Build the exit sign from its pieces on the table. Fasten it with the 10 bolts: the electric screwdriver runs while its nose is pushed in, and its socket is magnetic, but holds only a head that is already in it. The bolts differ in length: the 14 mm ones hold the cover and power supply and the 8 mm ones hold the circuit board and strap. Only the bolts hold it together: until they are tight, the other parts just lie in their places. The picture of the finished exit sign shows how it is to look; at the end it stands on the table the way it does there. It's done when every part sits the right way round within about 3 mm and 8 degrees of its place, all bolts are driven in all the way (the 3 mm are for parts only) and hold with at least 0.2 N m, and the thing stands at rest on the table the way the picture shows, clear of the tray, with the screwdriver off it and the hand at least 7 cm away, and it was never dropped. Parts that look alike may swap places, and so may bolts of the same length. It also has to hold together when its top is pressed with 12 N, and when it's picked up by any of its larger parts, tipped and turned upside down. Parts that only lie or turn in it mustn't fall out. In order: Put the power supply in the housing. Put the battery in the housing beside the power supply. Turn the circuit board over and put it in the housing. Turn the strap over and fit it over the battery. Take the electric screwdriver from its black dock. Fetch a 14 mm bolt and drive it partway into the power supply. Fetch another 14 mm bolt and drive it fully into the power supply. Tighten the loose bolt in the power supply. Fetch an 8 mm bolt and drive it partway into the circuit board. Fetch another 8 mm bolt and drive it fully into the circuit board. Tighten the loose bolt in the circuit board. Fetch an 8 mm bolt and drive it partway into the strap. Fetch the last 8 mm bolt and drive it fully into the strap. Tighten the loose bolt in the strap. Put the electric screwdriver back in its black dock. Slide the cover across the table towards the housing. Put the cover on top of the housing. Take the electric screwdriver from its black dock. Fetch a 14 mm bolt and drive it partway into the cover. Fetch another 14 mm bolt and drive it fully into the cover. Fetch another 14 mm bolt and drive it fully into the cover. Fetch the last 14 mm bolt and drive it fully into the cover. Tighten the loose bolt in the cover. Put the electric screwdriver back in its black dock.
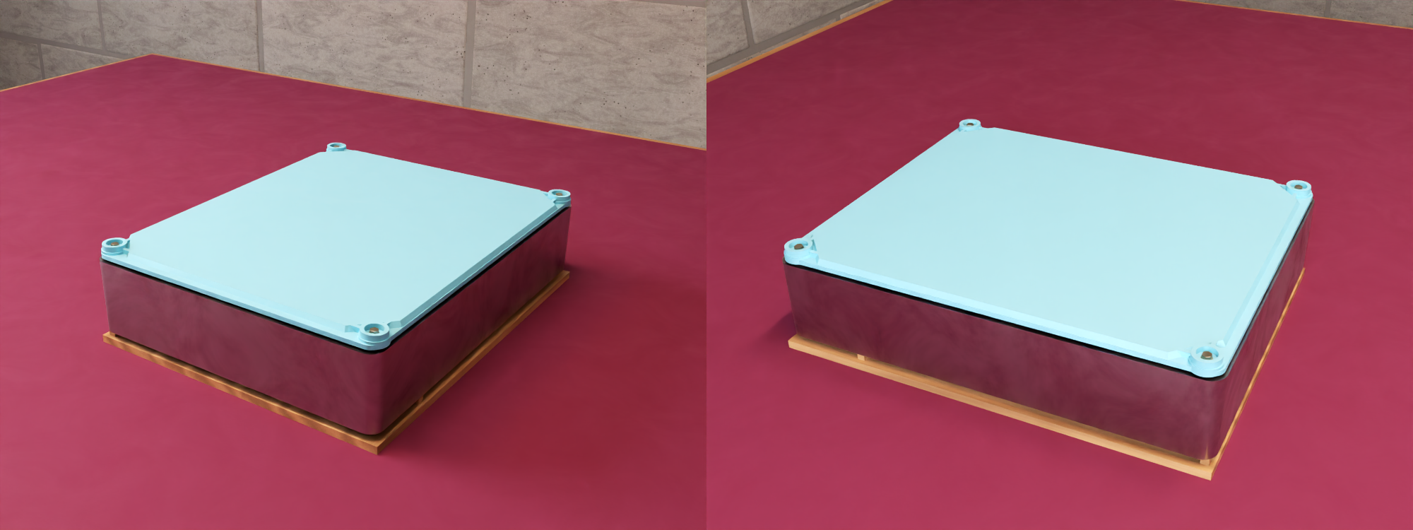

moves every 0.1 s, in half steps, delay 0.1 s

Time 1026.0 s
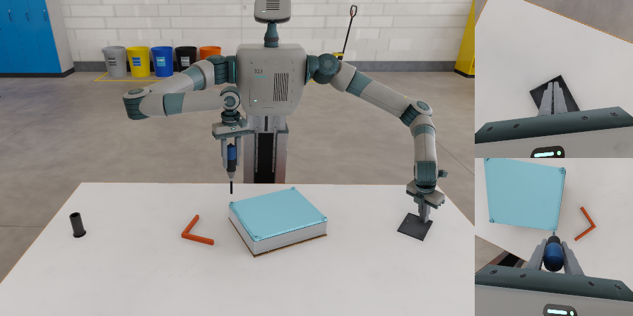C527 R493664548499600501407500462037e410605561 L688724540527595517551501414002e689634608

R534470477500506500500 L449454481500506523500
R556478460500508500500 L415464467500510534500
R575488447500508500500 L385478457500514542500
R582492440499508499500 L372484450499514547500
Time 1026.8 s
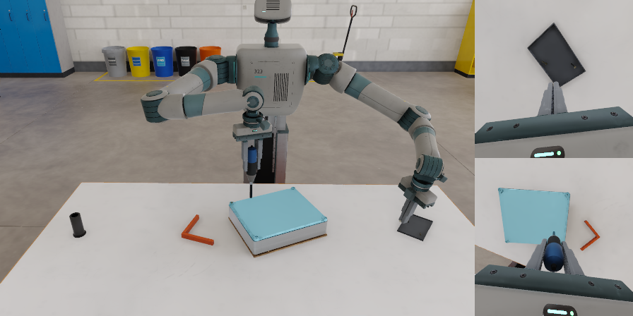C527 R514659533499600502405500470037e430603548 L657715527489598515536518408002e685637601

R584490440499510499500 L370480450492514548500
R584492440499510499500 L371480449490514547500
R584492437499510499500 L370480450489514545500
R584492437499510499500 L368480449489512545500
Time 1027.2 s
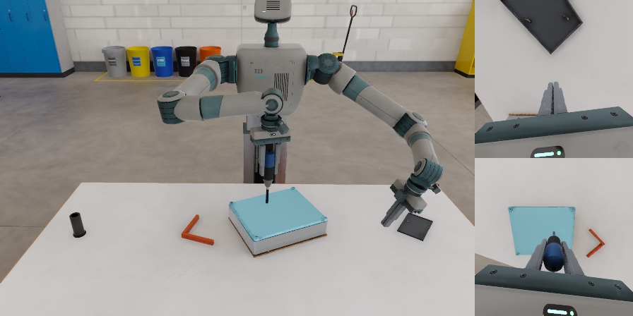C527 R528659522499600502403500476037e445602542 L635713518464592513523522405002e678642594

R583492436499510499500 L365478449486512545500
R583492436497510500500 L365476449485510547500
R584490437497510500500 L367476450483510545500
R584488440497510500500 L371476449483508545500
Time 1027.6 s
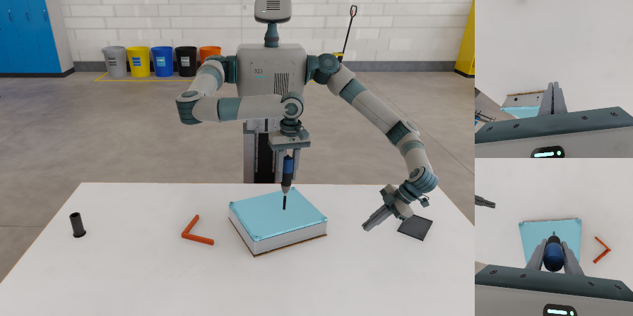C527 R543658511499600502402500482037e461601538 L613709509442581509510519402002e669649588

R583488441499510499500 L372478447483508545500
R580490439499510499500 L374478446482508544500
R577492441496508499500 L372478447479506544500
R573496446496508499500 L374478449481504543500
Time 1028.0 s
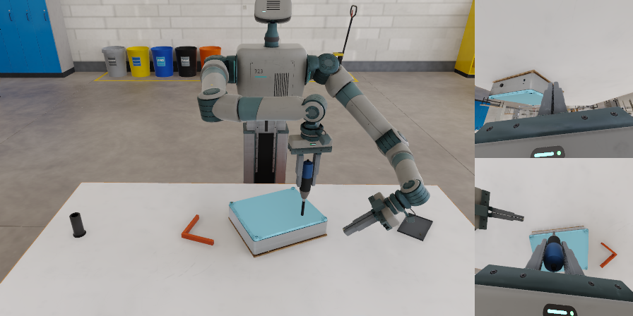C527 R557657501499600503401500488037e479598537 L592706499423563506501511401002e657656581

R555506459496506499500 L382482463482502535500e425530468
R532516476497506500500 L395488478486502526500
R513520490 L422492493492500514500
R501518499 L446496500
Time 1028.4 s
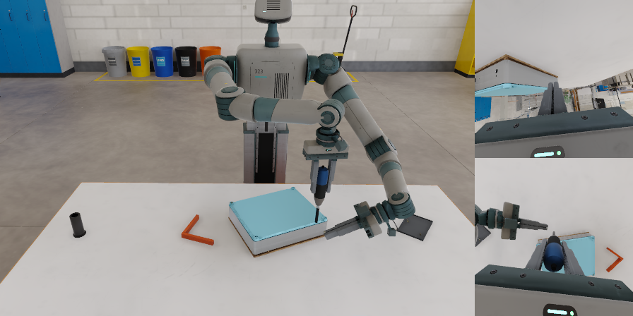C527 R567659494499600502400500491037e494597539 L573704493412547502498501400002e645662576

R499510501 L469496503
R497504503 L483496503
R499500504
hold
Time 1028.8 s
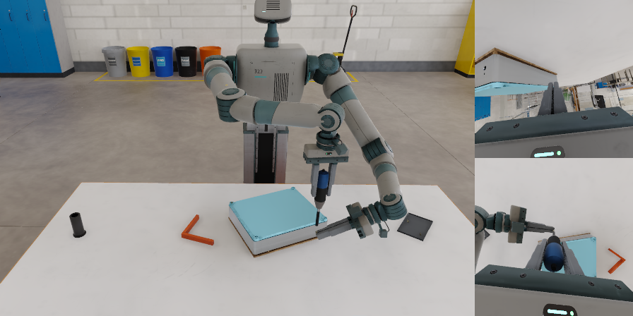C527 R567662494500600501400500492037e495599539 L568703493411546502498500400002e642664576

hold
hold
L497498503
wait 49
R497498503
R496502501500504500500
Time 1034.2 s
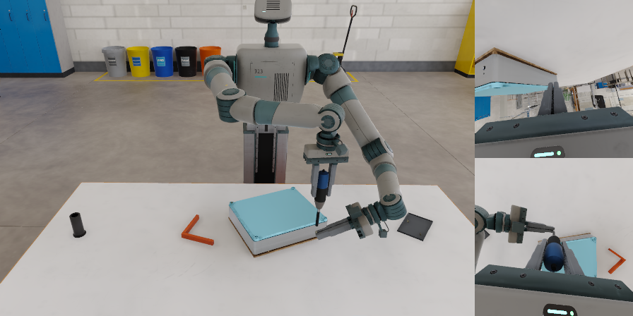C527 R567662494500600501400500492037e495599539 L567704493411546502498500400002e642664576

R497508500500506500500
R497510500500508500500
R499512501500508500500
R499510501
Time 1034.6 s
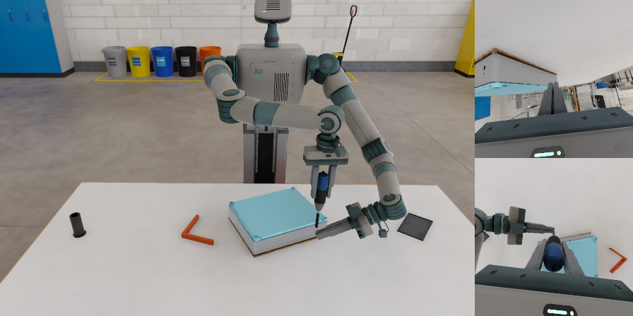C527 R567663494499600502400500494037e495600539 L567704493411546502498500400002e642664576

R497508503
R496506501499502499500
R496504501 L499494501
R497504503
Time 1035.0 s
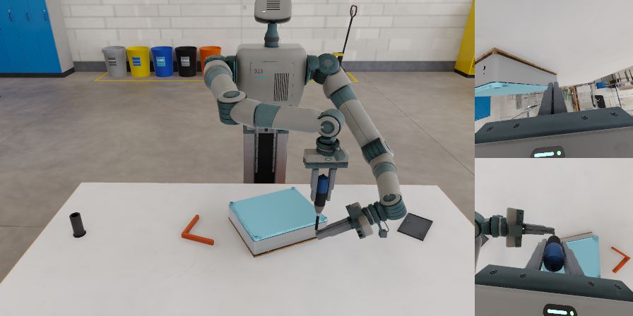C527 R567666493499600501400499497037e495601539 L567704493411546502498500400002e642664576

hold
R497500503
R499498501
hold
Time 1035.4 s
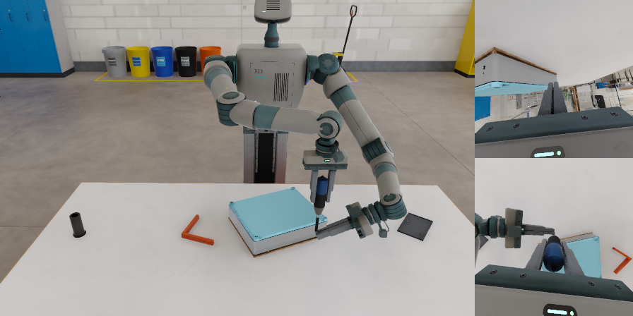C527 R567667493500600501400500497037e495602539 L567703493411546502498500400002e642664576

hold
R500496503
hold
R499496504
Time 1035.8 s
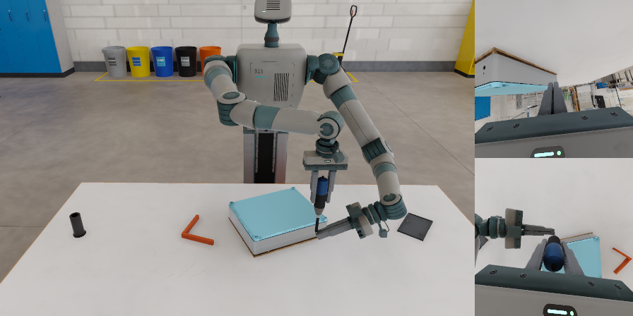C527 R567667493500600501400500498037e495602539 L567703493411546502498500400002e642664576

R497496506
R496496507
R494496506
hold
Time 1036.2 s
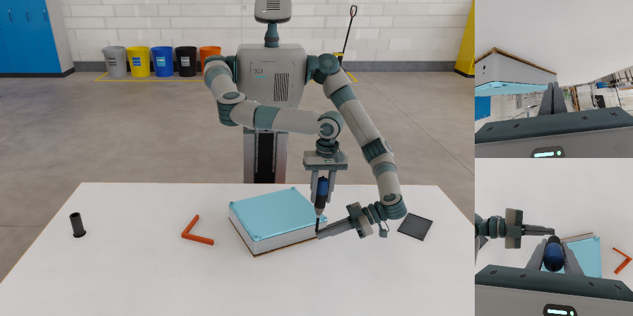C527 R567667493500600501400500497037e495602539 L567703493411546502498500400002e642664576

R494496503503500500500
R496496501
hold
R500496503 L500498503
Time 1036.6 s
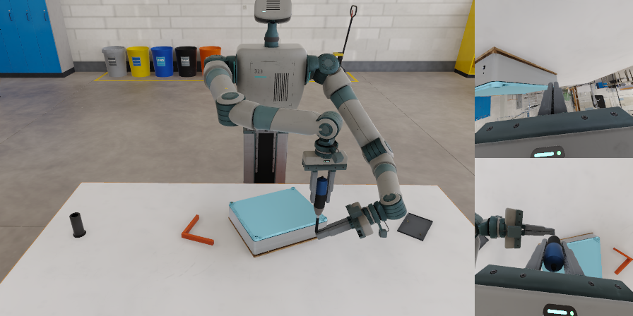C527 R567668493501600501400501497037e494603539 L567703493411546502498500400002e642664576

hold
R501496504
R500496506
R499496507
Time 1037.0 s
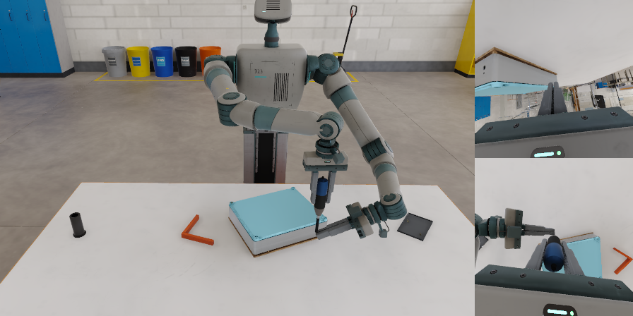C527 R567668493500600502400500497037e495603539 L568703493411546502498500400002e642664576

R497496506
R496496504
hold
hold
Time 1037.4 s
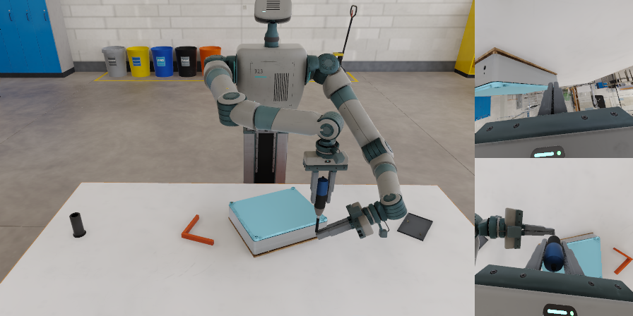C527 R567668493500600501400500497037e495603539 L568703493411546502498500400002e642664576

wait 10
L497498503500500500514
L497498503500500500506
hold
hold
hold
hold
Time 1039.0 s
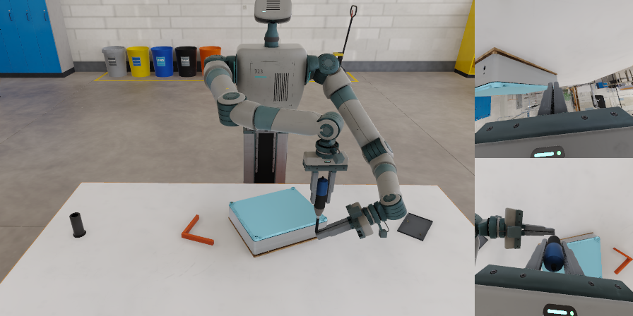C527 R567668493500600502400500497037e495603539 L567703493411546502498500400006e642664576

R497496503
hold
R497490503
R497478503
R499466504
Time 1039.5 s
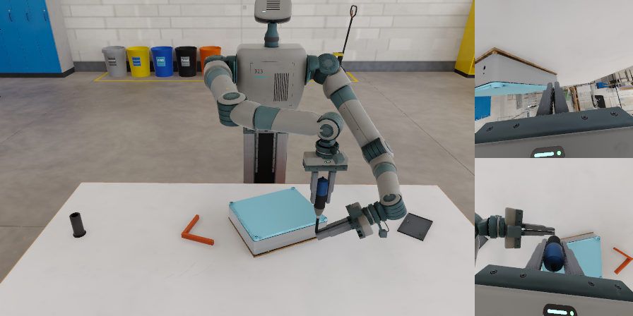C527 R567668493500600502400500497037e495603539 L567703493411546502498500400006e642664576

R497458506
R496460504
hold
R497486503
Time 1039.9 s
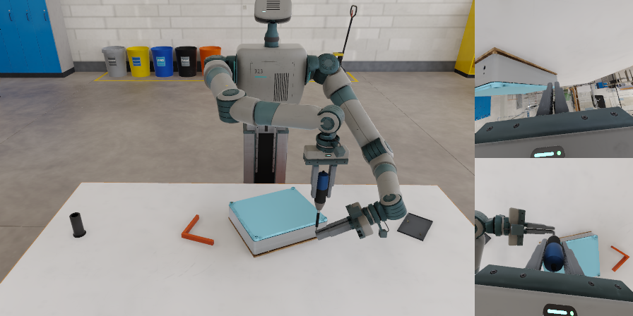C527 R567662494500600502400500497037e495600539 L567703493411546502498500400006e642664576

hold
hold
hold
hold
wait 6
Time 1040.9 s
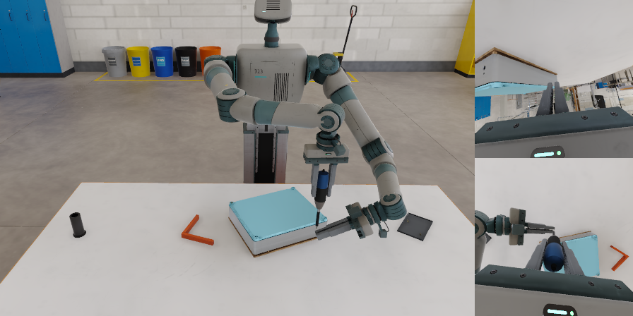C527 R567662494500600502400500497037e495599539 L567703493411546502498500400006e642664576

hold
hold
hold
hold
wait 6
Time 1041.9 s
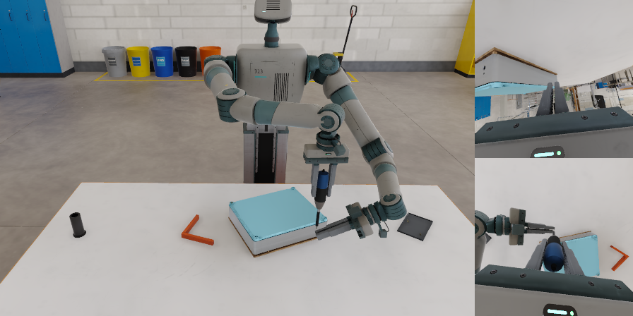C527 R567662494500600502400500497037e495599539 L567703493411546502498500400006e642664576

hold
hold
hold
hold
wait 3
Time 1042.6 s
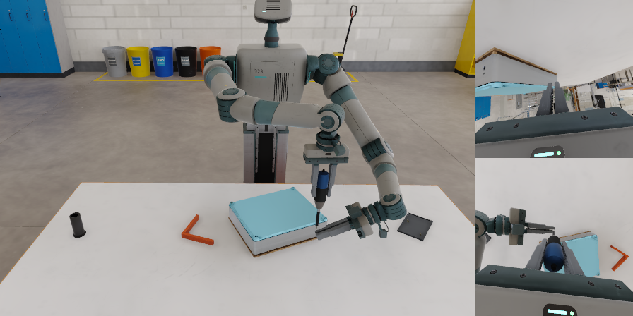C527 R567662494500600502400500497037e495599539 L567703493411546502498500400006e642664576

hold
hold
hold
hold
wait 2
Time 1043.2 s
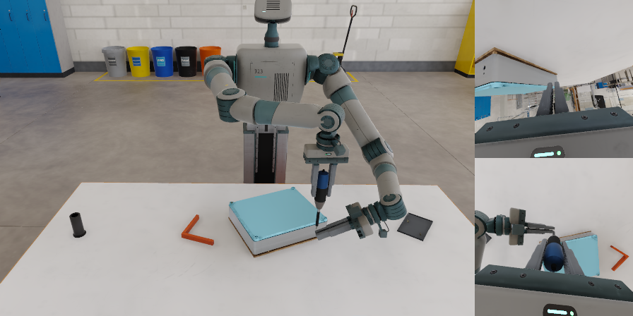C527 R567662494500600502400500497037e495599539 L567703493411546502498500400006e642664576

R499494507500498500500 L510498501
R503496514499496499500 L535498501501500499500
R507496524499492499500 L568500505508500491500
R513498532500490500500 L599504513525498477500
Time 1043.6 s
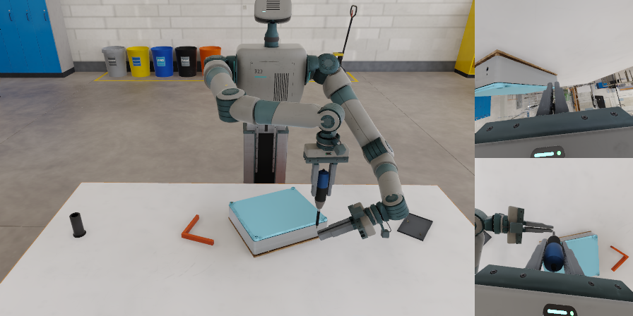C527 R567662495500600502400500496037e495599539 L571704493411546502498501400006e642663576

R517498542500486500500 L618510523542494463500
R520498548500484500500 L629514532552490453500
R522500552500482500500 L633514539556488446500
R522500555500482500500 L637514540555484442500
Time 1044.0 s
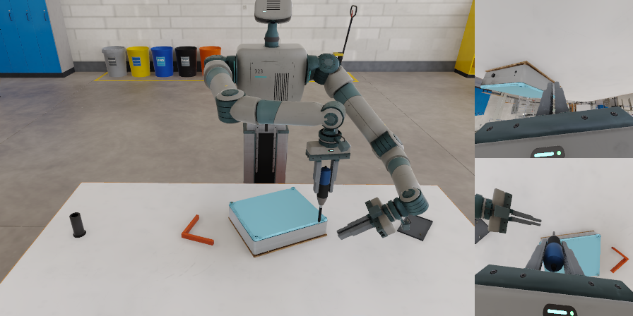C527 R571662501500600501401500488037e494600539 L590706496422561512504524403006e649656574

R524500558500480500500 L637512540552482439500
R526496556500480500500 L636512541550480437500
R524494555500480500500 L636510541546478436500e514442472
R523496554500482500500 L637508543542476432500
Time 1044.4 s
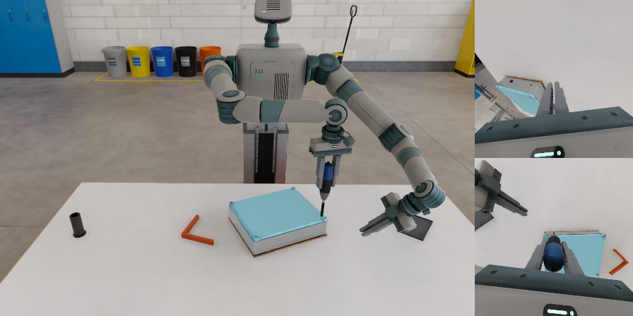C527 R575663510500600501403500477037e495601539 L614709503444579527527547416006e655646571

R519498552500482500500 L639508541536474429500
R519498549501484499500 L639506539532472428500
R514498542501486499500 L640504537526472428500
R512500534500488500500 L642504536524472428500
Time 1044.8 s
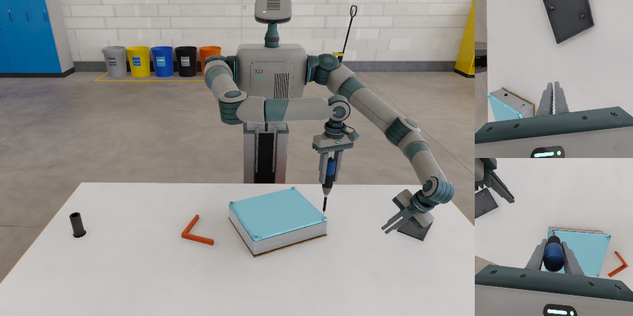C527 R579663518500600501406500467037e496601539 L637711509473588539558547434006e659638569

R507504524500490500500 L643504534518472425500
R504506516 L643504534514472424500
R500508508 L633506533509474428500e496486490
R497506506 L608516530505478438500
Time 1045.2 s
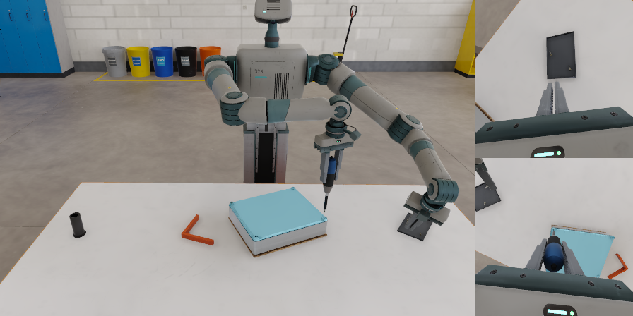C527 R580664522500600501407500462037e497602539 L662712515503588547584523450006e660634568

R496504504 L577524525502486452500
R497502503 L543528517500492472500
L517524511
R499498501 L506516508
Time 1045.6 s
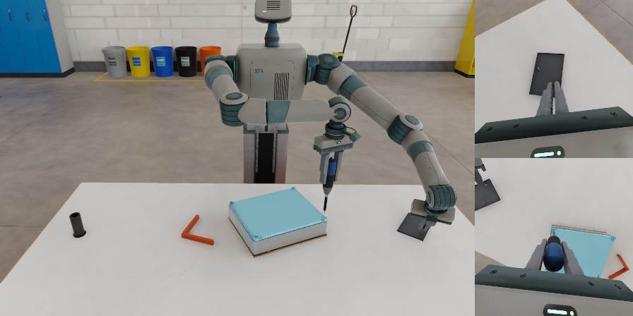C527 R580666522500600501408500462037e497603539 L675716519521584550591502458006e660634568

R499498504 L499510507
hold
hold
hold
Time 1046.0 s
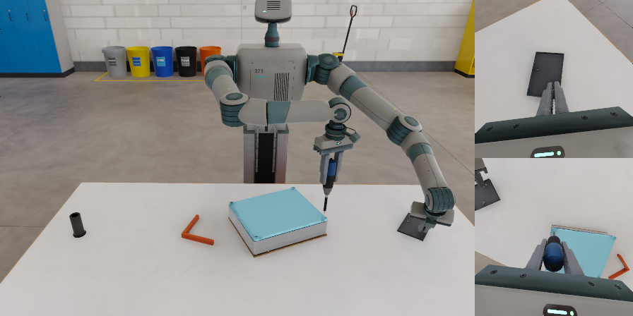C527 R580666522500600501408500462037e497603540 L675719519522584550591501459006e659636568

hold
hold
hold
hold
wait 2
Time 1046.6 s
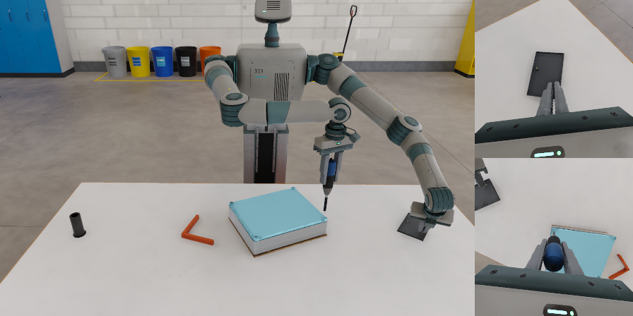C527 R580666522500600501408500462037e497603540 L675719519522584550591501458006e659636568

hold
hold
hold
hold
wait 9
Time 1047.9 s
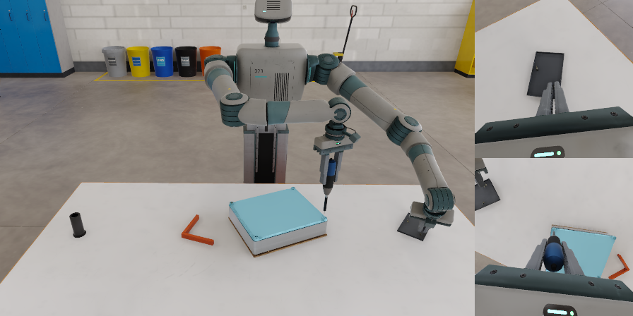C527 R580666522500600501408500462037e497603540 L675719519522584550591501458006e659636568

hold
hold
hold
hold
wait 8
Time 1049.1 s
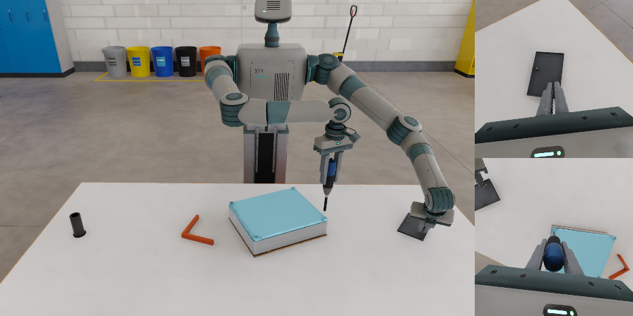C527 R580666522500600501408500462037e497603540 L675719519522584550591501458006e659636568

hold
hold
hold
hold
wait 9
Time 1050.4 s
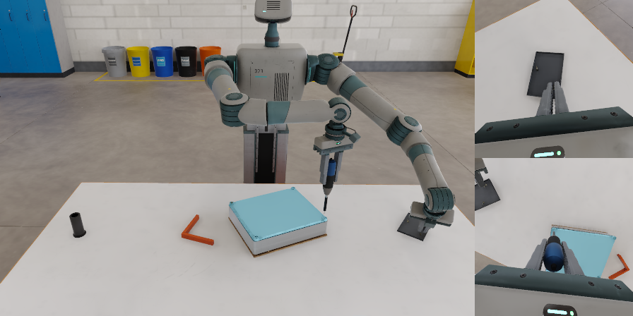C527 R580666522500600501408500462037e497603540 L675719519522584550591501458006e659636568

hold
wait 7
R499496501
hold
R499500501
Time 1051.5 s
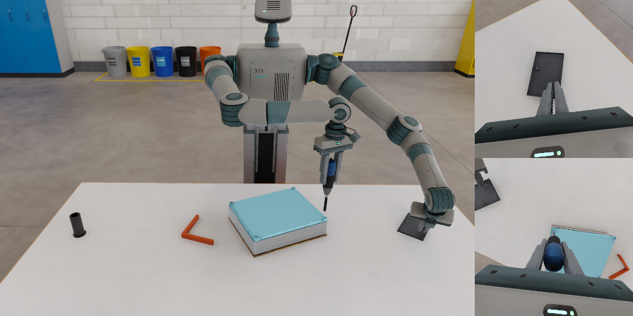C527 R580666522500600501408500462037e497603540 L675719519522584550591501458006e659636568

R499506499
R499508499
R499510499
R500508500
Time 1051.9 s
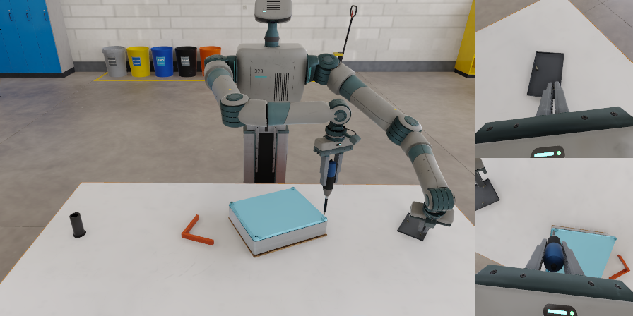C527 R580668522500600501408500462037e497604540 L675719519522584550591501458006e659636568

R499508501
R499506501
R497504503
R497502503
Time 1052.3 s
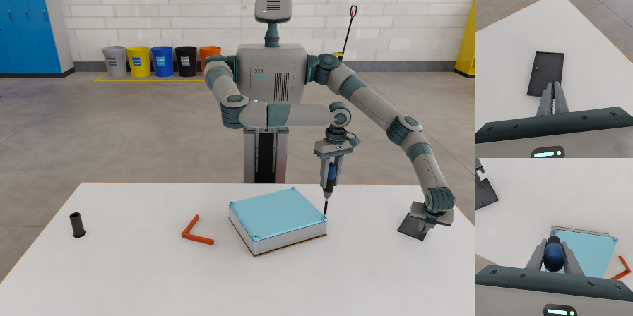C527 R581670521500600501408500462037e498605540 L675719519522584550591501458006e659636568

R497500503
R497500503
hold
R499498501
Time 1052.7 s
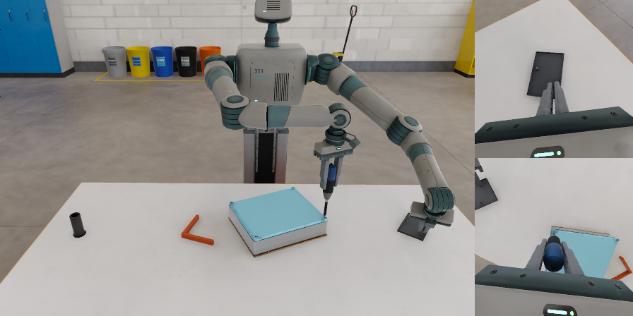C527 R581671521500600501408500462037e498606540 L675719519522584550591501458006e659636568

hold
R497496503
R496496504
R497496506
hold
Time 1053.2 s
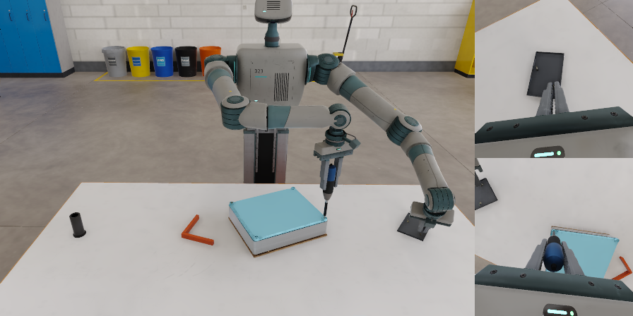C527 R581671521500600501408500462037e498606540 L675719519522584550591501458006e659636568

hold
R500496503
hold
R500496500
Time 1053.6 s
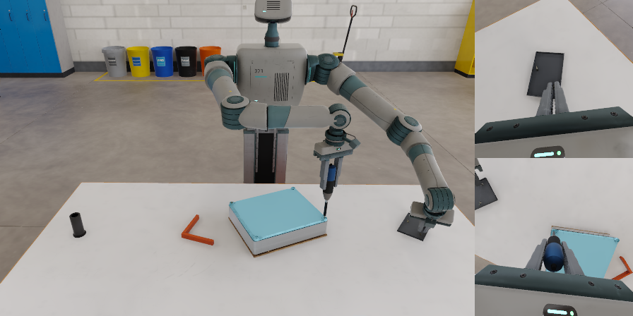C527 R581671521500600501408500462037e498606540 L675719519522584550591501458006e659636568

hold
R497494500
hold
R496496501
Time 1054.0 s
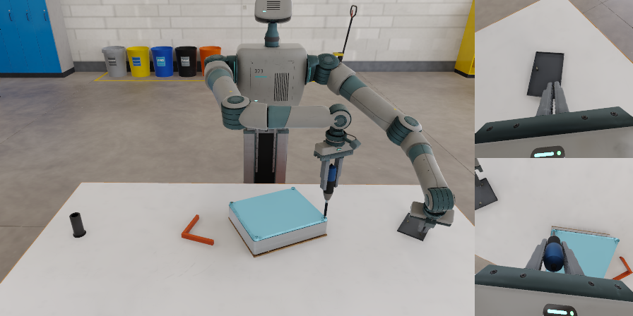C527 R581671521500600501408500462037e498606540 L675719519522584550591501458006e659636568

R494496503
R496496504
R497496506
R500498506
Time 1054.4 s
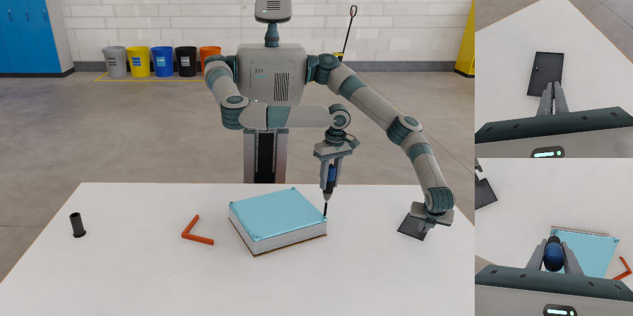C527 R580671521500600501408500462037e498606540 L675719519522584550591501458006e659636568

hold
R500498503
hold
hold
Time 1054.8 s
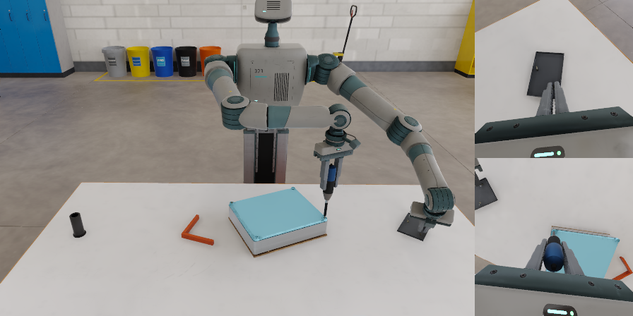C527 R581672521500600501408500462037e498606540 L675719519522584550591501458006e659636568

R496494501
hold
hold
hold
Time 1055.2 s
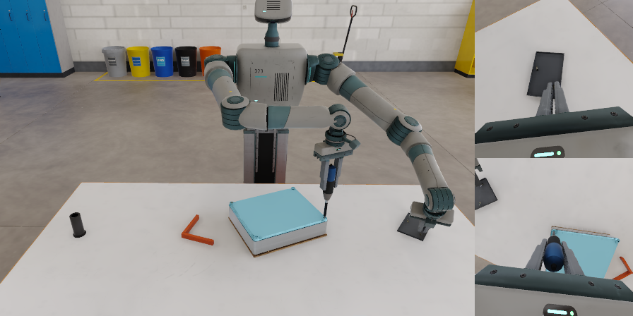C527 R581672521500600501408500462037e498606540 L675719519522584550591501458006e659636568

hold
hold
hold
hold
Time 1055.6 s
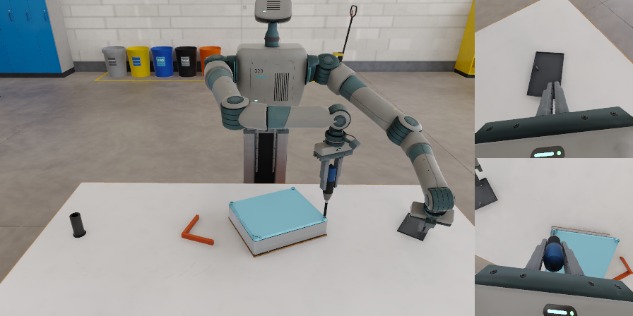C527 R581672521500600501408500462037e498606540 L675719519522584550591501458006e659636568

hold
R499496504
hold
hold
